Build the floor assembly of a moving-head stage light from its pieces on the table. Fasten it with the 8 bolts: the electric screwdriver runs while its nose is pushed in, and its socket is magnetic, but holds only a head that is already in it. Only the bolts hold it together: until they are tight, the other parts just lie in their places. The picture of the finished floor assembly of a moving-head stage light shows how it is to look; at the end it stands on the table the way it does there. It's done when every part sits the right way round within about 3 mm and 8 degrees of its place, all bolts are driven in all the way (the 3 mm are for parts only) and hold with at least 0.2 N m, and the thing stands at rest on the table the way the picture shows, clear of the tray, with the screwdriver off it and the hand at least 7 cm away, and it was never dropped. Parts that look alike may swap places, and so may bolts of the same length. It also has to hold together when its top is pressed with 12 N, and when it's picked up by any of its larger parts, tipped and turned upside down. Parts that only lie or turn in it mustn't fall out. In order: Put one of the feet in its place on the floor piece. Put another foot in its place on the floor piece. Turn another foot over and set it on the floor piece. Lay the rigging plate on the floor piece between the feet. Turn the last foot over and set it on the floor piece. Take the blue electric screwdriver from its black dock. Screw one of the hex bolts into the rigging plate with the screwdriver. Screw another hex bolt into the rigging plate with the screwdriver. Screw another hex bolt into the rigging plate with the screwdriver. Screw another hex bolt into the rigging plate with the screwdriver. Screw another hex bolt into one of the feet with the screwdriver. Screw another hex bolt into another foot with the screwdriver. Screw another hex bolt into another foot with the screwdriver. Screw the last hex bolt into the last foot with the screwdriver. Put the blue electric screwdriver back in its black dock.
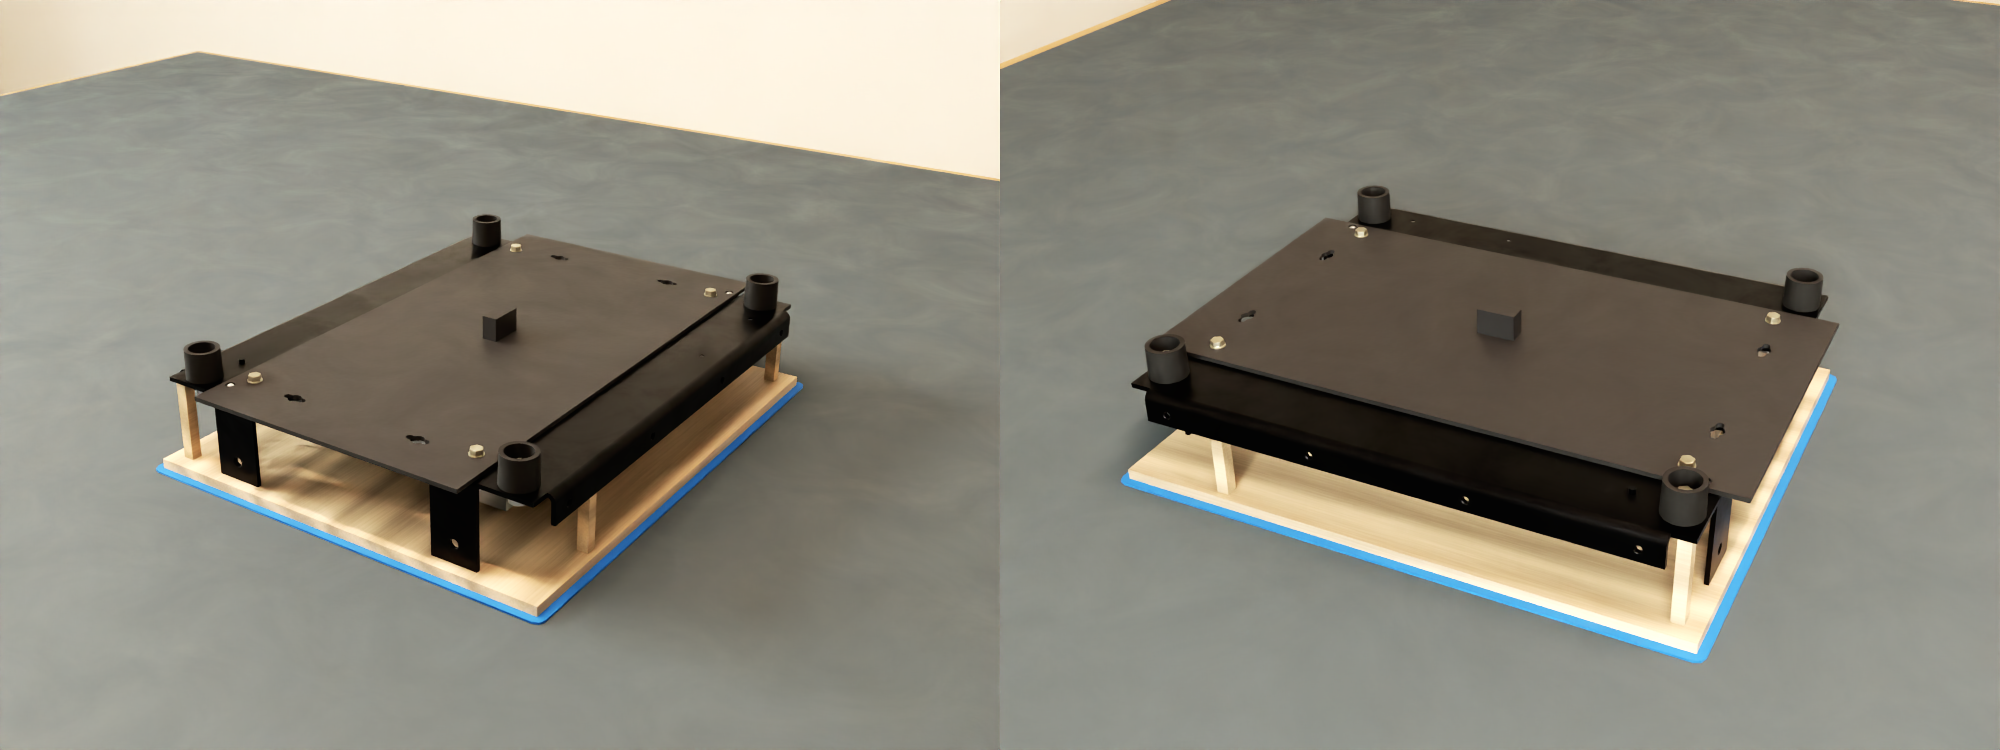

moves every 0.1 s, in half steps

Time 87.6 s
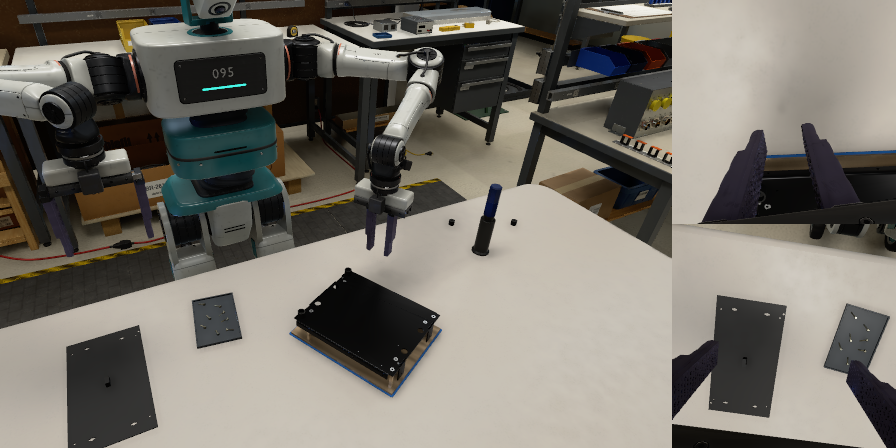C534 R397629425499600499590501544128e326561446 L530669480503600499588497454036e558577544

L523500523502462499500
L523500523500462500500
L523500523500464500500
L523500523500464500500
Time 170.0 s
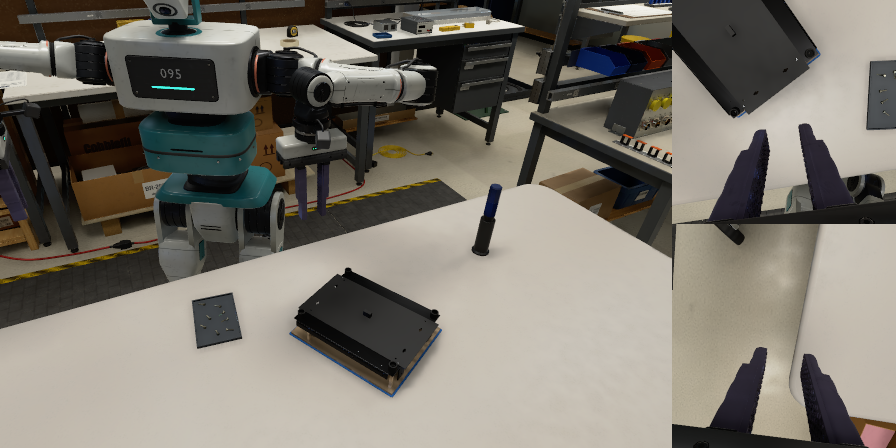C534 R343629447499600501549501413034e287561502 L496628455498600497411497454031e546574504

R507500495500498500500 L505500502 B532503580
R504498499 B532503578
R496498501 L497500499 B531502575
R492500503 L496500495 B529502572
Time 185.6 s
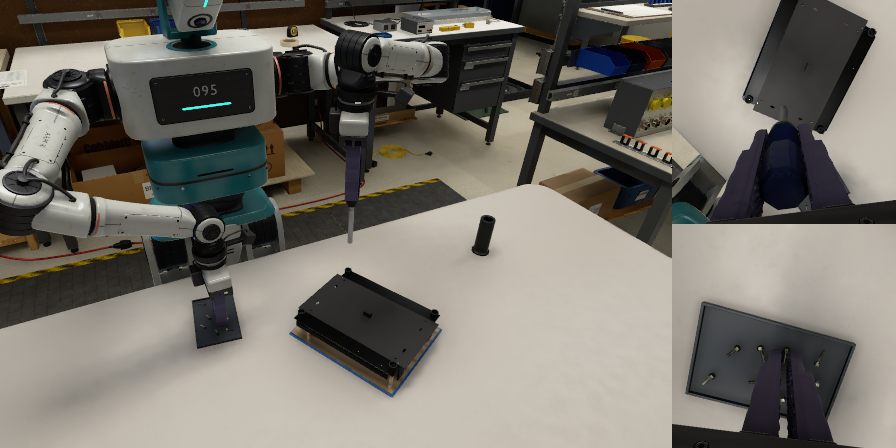C534 R440690437499600500543501410007e381591402 L511610447501600497494498400029e552563505

L488498491
hold
hold
hold
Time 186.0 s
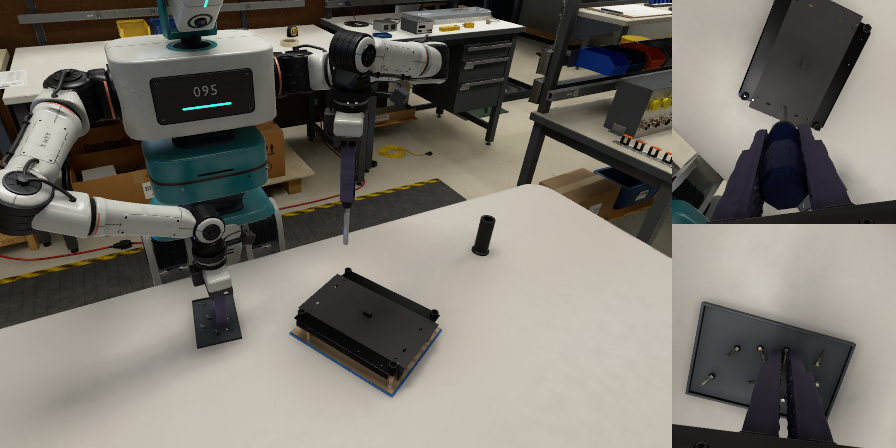C534 R440690437499600500543501410007e381591402 L510610446501600497493497400029e551563504

hold
L500498500
R499504498500500500493 L497498499
L492498495
L486498490
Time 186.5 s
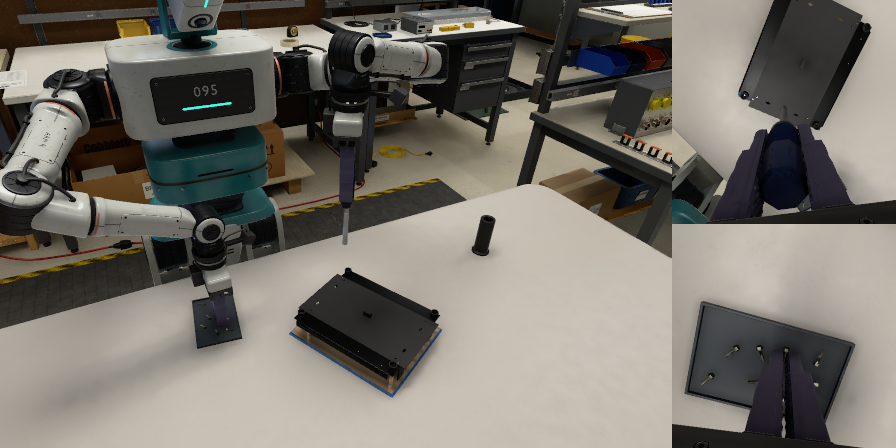C534 R440690436499600500543501410002e381591402 L509610446501600497493497400029e551563503

L480500486
L477500483
L474500482
L472502481
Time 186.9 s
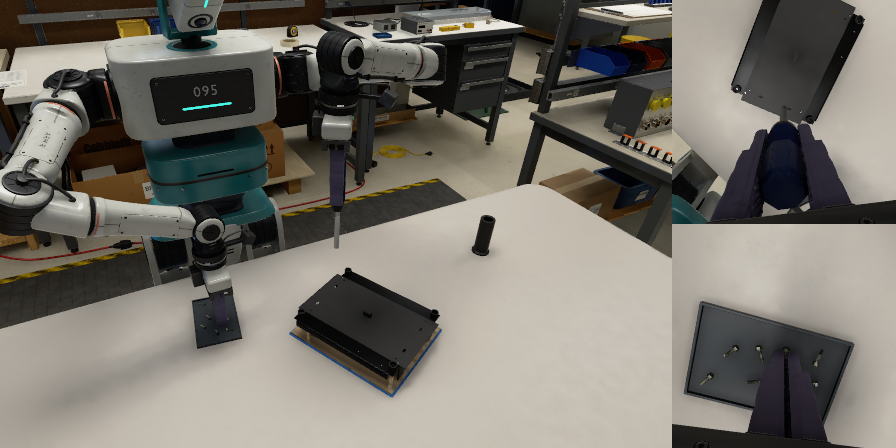C534 R440690436499600500543501410002e381591402 L504610442501600497494497400029e548562498

L469502479
R498496501 L469500479
R498478501 L471500479
R499462496501500496500 L471500479
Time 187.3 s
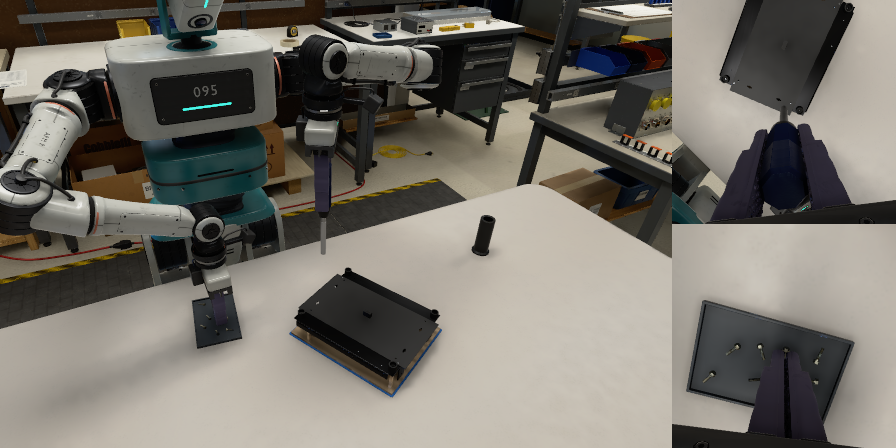C534 R440688436499600500543501410002e381590402 L497611438501600497493497400029e545561491

R494462489506504487500 L472500481
R490468478510506479500 L470502481
R487474471514506474500 L470502481
R489478470514508469500 L472500481
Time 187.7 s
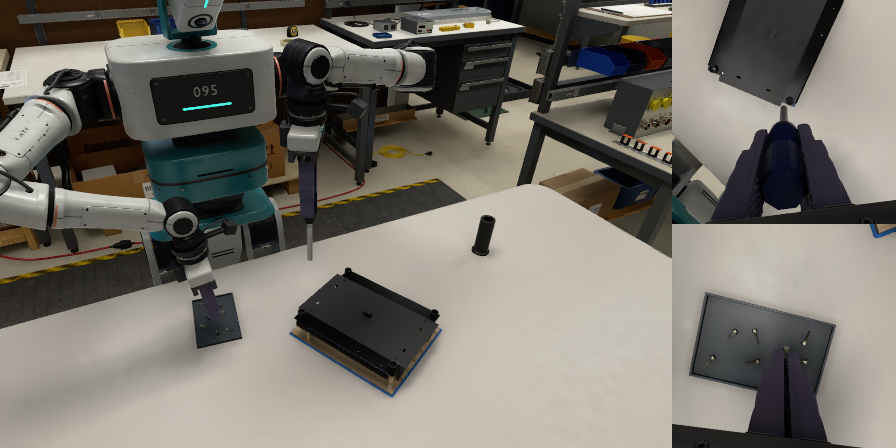C534 R438681432513599507540501408002e364587401 L491611433501600497493497400029e540561485

R493478470514508469500 L472498481
R500478472514508467500 L471498479e477490477
R506476476514508467500 L470500477
R511476477512508468500 L469500479
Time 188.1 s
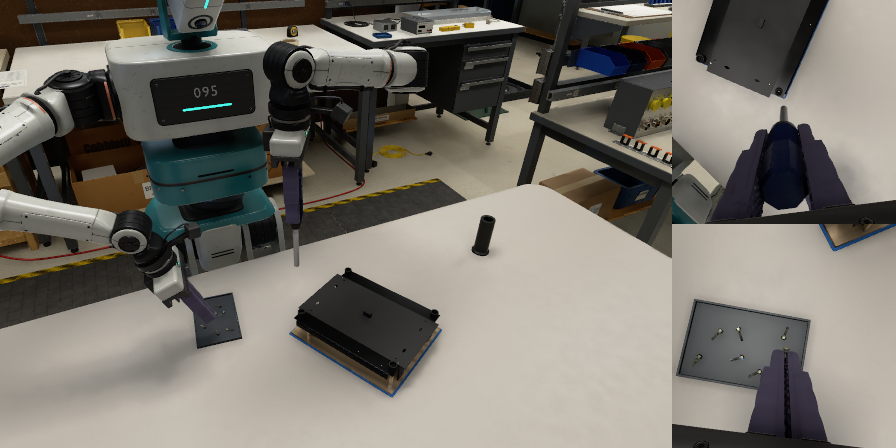C534 R438676426537591516534502406002e343587406 L484612429501600497493497400029e535560479

R518474479511508466500 L470500481
R521476482511506466500 L470500483
R523474481511506466500 L470500481
R526472484511506466500 L471500479
